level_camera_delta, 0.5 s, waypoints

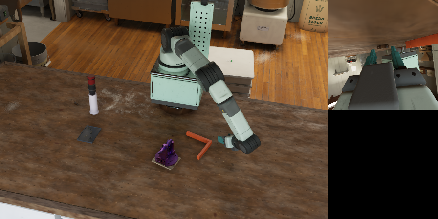R 323 1202 1415, -29 55 78, -94 0 -35, 44. Camera 1228, 2 59 81, 100 -3 0

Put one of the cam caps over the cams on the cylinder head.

R499506500500500500500
